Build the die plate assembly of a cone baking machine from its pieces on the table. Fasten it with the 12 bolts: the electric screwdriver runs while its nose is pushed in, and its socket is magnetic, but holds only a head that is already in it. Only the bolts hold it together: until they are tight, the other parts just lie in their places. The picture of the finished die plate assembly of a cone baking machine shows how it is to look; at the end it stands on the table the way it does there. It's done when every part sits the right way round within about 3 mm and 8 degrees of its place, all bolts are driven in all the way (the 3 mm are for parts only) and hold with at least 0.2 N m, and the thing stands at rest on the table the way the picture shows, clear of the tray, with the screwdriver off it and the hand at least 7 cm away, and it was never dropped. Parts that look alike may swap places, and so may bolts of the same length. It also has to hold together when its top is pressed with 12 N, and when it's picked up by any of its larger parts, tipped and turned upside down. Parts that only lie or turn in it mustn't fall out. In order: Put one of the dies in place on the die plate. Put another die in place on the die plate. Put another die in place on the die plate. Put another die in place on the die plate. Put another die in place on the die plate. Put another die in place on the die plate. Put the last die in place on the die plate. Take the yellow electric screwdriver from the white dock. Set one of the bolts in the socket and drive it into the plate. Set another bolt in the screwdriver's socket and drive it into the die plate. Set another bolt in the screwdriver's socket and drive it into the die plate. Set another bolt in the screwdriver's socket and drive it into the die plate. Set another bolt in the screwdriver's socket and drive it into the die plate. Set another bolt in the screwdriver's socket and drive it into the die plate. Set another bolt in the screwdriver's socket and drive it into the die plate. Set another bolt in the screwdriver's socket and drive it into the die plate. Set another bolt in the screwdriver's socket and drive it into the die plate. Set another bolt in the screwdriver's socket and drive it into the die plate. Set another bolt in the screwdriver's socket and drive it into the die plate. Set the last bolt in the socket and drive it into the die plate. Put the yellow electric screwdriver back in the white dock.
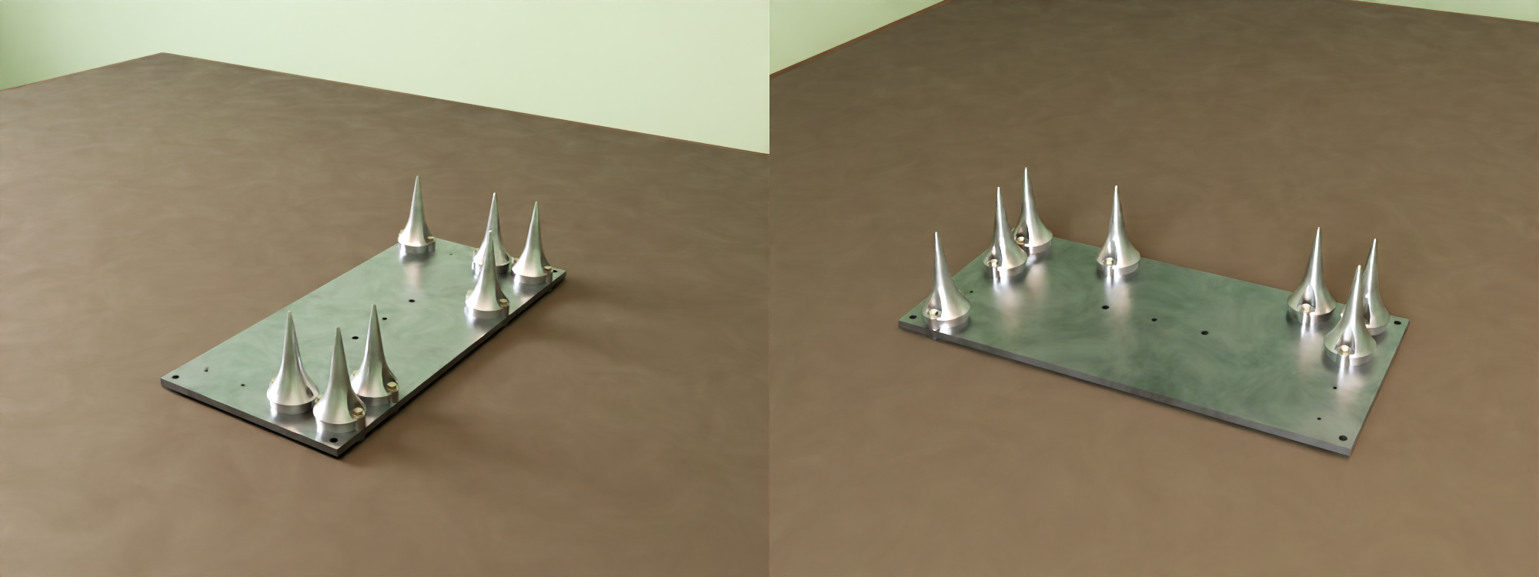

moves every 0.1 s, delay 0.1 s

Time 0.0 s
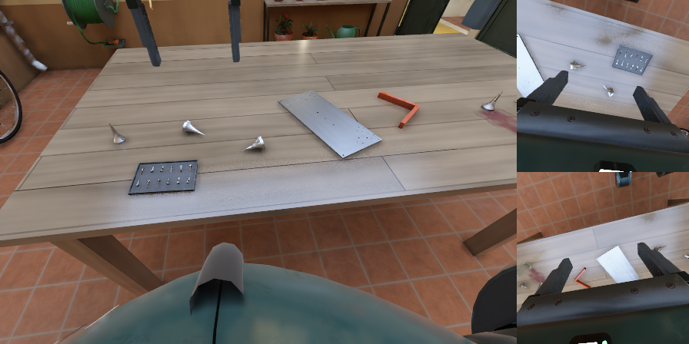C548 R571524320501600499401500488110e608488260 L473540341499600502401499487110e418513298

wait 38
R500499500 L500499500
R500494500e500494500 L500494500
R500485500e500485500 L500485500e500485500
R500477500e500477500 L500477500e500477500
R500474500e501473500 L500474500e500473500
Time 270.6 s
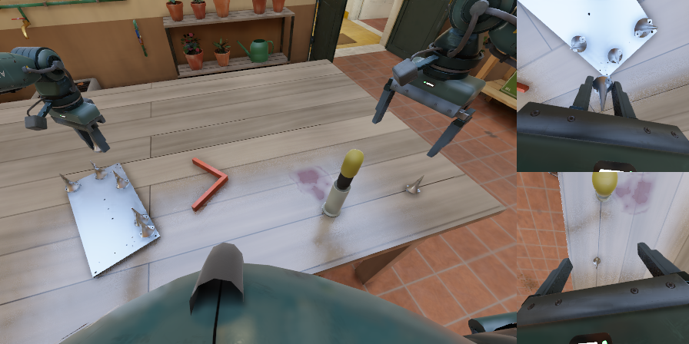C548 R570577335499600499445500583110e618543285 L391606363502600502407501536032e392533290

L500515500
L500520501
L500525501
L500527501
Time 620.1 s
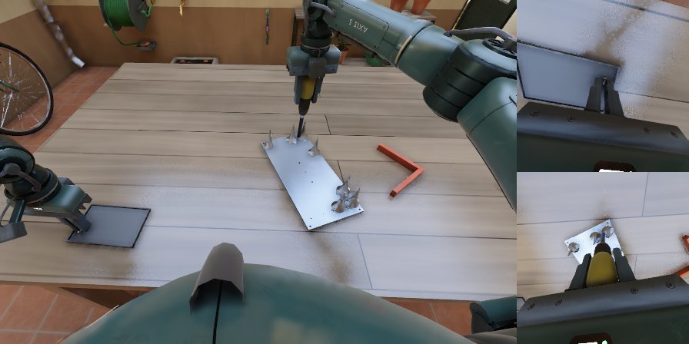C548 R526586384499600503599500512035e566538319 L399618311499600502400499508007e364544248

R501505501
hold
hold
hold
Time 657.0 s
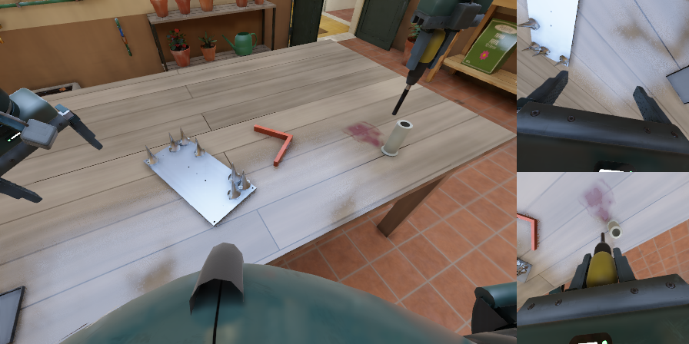C548 R587561376499600503599500512035e597528305 L415575315495596526446519418109e364534250

R522498497
R511498498
R504499499
hold
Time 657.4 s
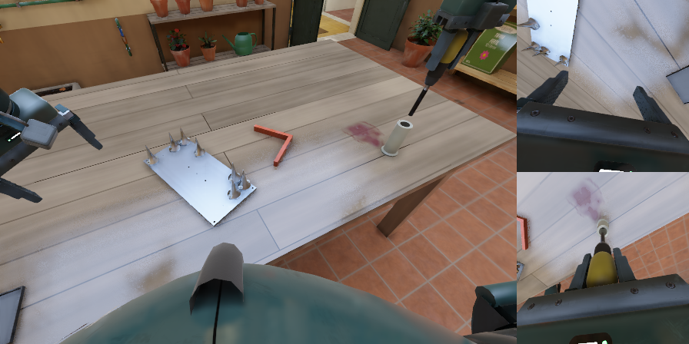C548 R595560375499600503599500512035e600527303 L415575315494596526446519418109e364534250

hold
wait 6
R500501500
R500504500
R500509500
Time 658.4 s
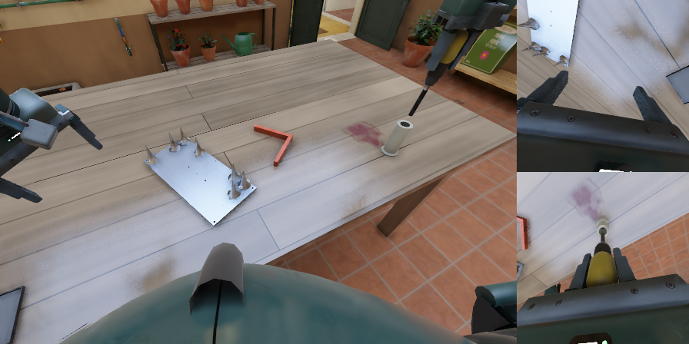C548 R595560375500600503599500512035e600528303 L415575315494596526446519418109e365534250

R500513500
R500516500
R499519501
R499521501
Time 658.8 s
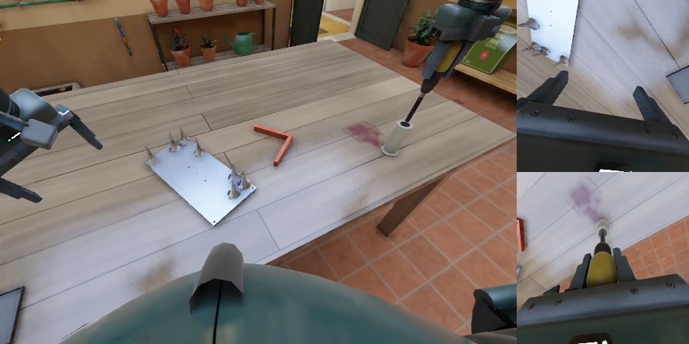C548 R595566375500600503599500512035e601530302 L415575315494596526446519418109e364534250

R500522500
R500524500
R500527500
R500528500
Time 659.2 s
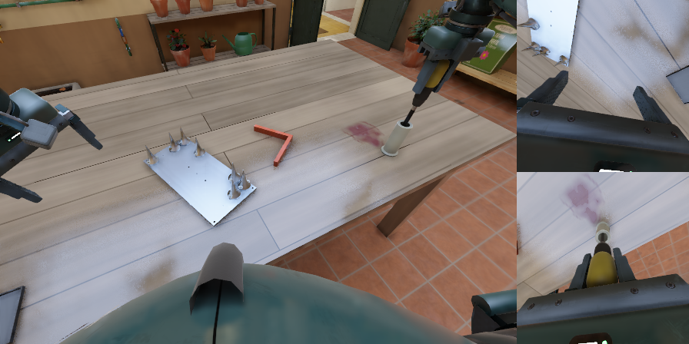C548 R595576375500600503599500512035e603535301 L415575315494596526446519418109e364534250

R501525500
R500519500
R500512500
R500506500
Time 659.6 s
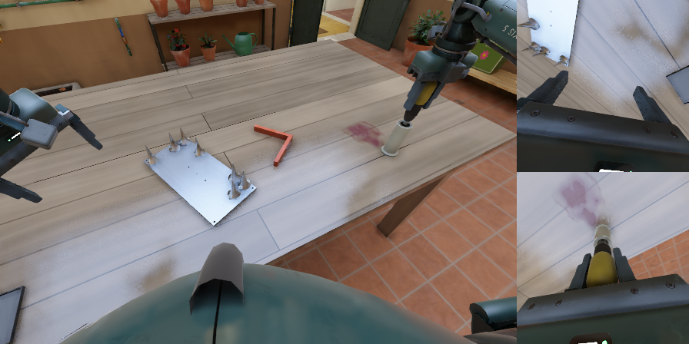C548 R595586376500600503599500512035e604539300 L415575315494596526446519418109e364534250

hold
hold
hold
hold
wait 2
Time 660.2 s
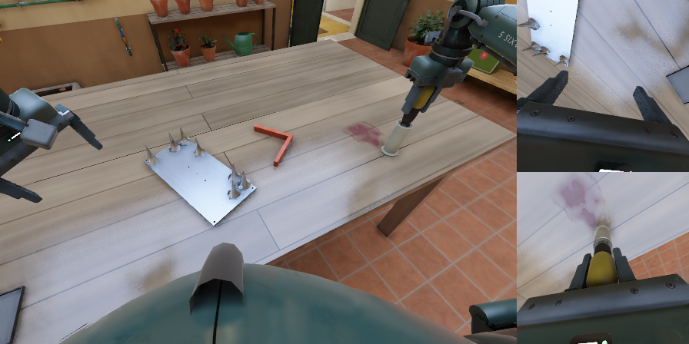C548 R595588376500600503599500512035e604540300 L415575315494596526446519418109e364534250

hold
R500500500
R500502500
R500503499
R499504499
R499504500
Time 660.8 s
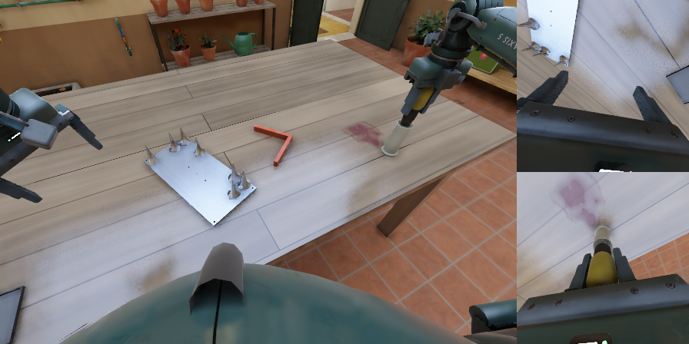C548 R595589375500600503599500512035e604540300 L415575315494596526446519418109e364534250

R500505500
R500505500
R500498500
hold
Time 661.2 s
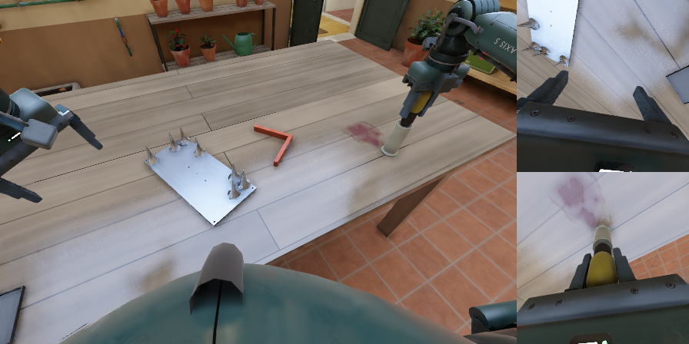C548 R595591375500600502599500512035e605541300 L415575315494596526446519418109e365534250

R499496501
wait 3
R500499500
R500500500501500500519
hold
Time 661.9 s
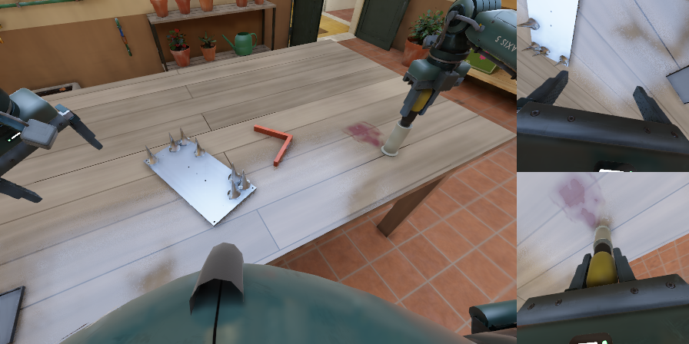C548 R595590375500600503599500512035e605541300 L415575315494596526446519418109e364534250

R500500500
hold
R500499500
R500495499
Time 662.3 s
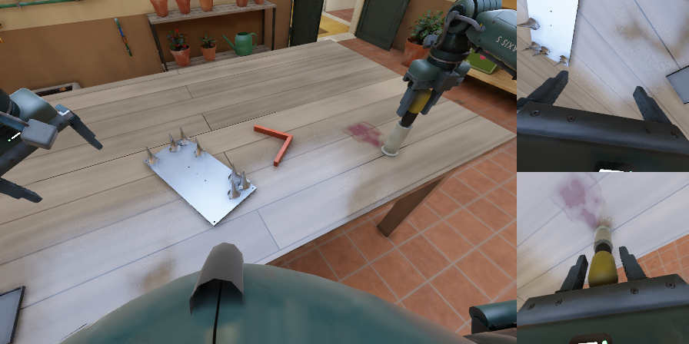C548 R595590376500600504599500512054e605541300 L415575315494596526446519418109e365534250

R501489499
R501481499
R500473499
R499465500
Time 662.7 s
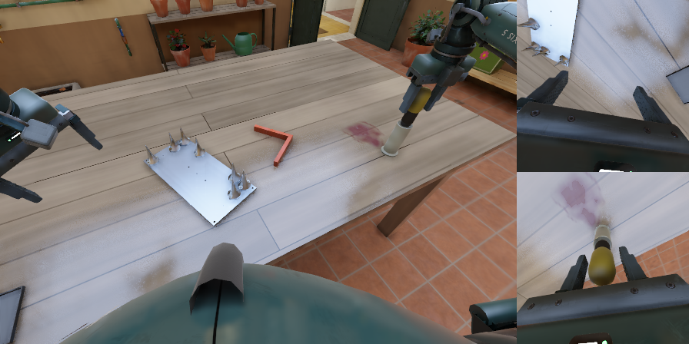C548 R595586375500600504599500512054e605539300 L415575315494596526446519418109e364534250

R499462500
R500465499
R501472498
R501480499
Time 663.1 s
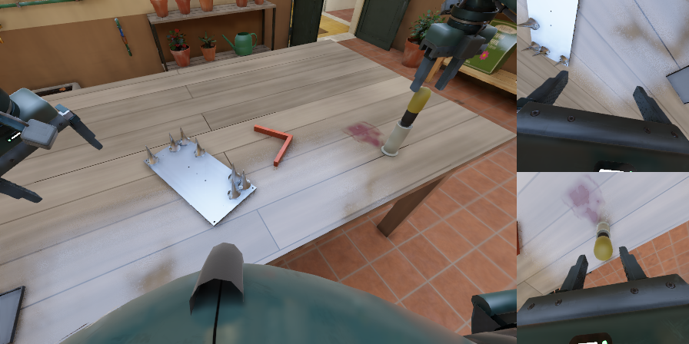C548 R595571375500600504599500512054e603533301 L415575315494596526446519418109e365534250

R500488500
R500494500
hold
hold
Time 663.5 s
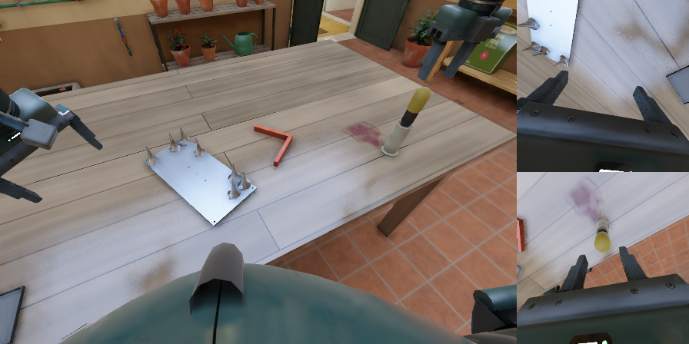C548 R595565375500600504599500512054e602530302 L415575315494596526446519418109e365534250

hold
hold
hold
hold
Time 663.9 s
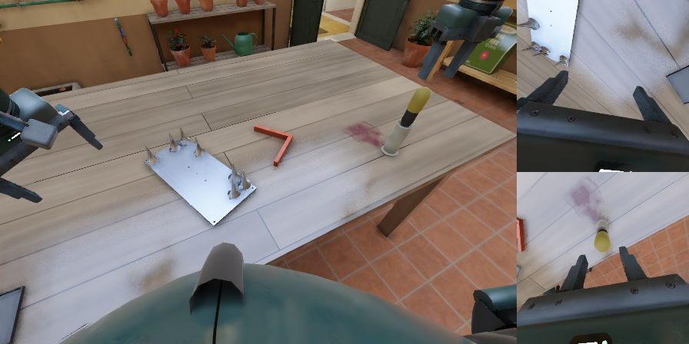C548 R595565375500600504599500512054e602530302 L415575315494596526446519418109e365534250

hold
hold
hold
hold
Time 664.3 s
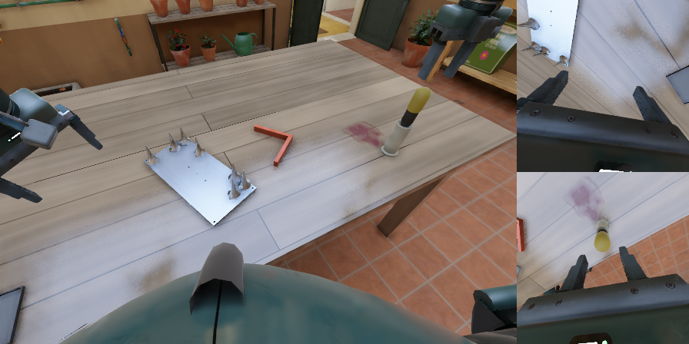C548 R595565375500600504599500512054e602530302 L415575315494596526446519418109e365534250

done
